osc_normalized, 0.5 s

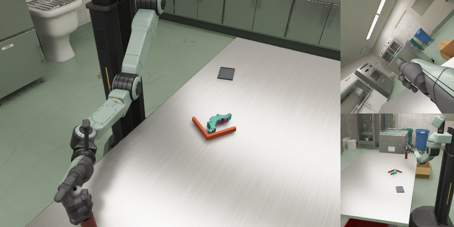R 375 -848 960, 96 -27 0, -27 -96 1, 0, tips 67 119 93, 29 62 96, 7 59 98, -16 63 101. Base. Camera 694 -1130 1542, -33 71 -63, 91 41 -1

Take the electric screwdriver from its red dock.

[0.013, -0.025, 0.005, 0.000, 0.000, 0.000, 1.00, 0.000, 0.000, 0.000, -0.001, -0.013, -0.014, 0.000, -0.019, -0.020, -0.001, -0.009, -0.014, 0.000, 0.000, 0.000]
